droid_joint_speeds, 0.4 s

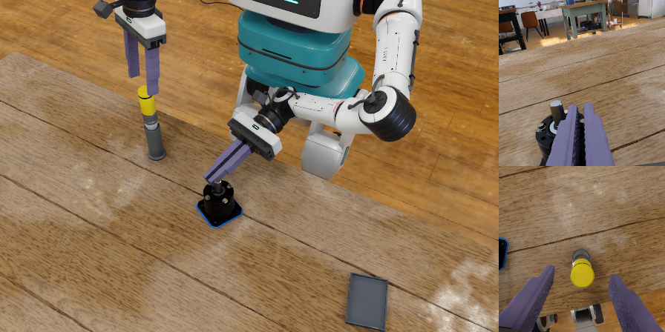R joints 101 45 -80 113 97 -103 91, 423 -188 240, 11 -4 -99, -37 -93 0, 70. L joints 78 20 -128 122 -16 -89 -62, 480 19 83, 92 -27 -29, -29 -96 0, 7. Torso joints 314. Base. Camera 1085 457 945, -58 -33 -74, -49 87 0

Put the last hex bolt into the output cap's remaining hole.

[0.00, 0.00, 0.00, 0.00, 0.00, 0.00, 0.00, 0.45, -0.18, 0.06, 0.04, -0.05, -0.28, -0.04, -0.06, 0.97, -0.002, 0.000, 0.000, 0.000]
